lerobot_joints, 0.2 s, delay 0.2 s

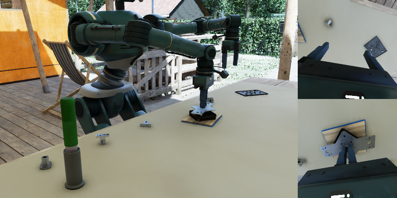R joints 92 3 -106 78 -85 75 61, 456 50 65, 0 0 -100, 23 -97 0, 7. L joints 106 78 -99 109 -85 95 -149, 396 392 183, 0 0 -100, 0 100 0, 110. Torso joints 329. Base. Camera 1008 -883 379, -65 71 -26, 74 67 -1
{"right_j1.pos": 91.7, "right_j2.pos": 2.7, "right_j3.pos": -105.6, "right_j4.pos": 78.2, "right_j5.pos": -84.9, "right_j6.pos": 75.4, "right_j7.pos": 61.4, "right_grip.pos": 7, "left_j1.pos": 106.1, "left_j2.pos": 78.1, "left_j3.pos": -99.4, "left_j4.pos": 109.2, "left_j5.pos": -84.8, "left_j6.pos": 94.9, "left_j7.pos": -148.9, "left_grip.pos": 100, "t1.pos": 328.9, "forward.pos": 0.0, "left.pos": 0.0, "turn_left.pos": 0.0}

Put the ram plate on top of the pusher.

{"right_j1.pos": 90.9, "right_j2.pos": 2.2, "right_j3.pos": -105.8, "right_j4.pos": 77.7, "right_j5.pos": -85.0, "right_j6.pos": 75.0, "right_j7.pos": 61.4, "right_grip.pos": 0, "left_j1.pos": 106.1, "left_j2.pos": 78.1, "left_j3.pos": -99.4, "left_j4.pos": 109.3, "left_j5.pos": -84.9, "left_j6.pos": 94.9, "left_j7.pos": -148.9, "left_grip.pos": 100, "t1.pos": 328.9, "forward.pos": -0.2, "left.pos": 0.1, "turn_left.pos": 0.0}
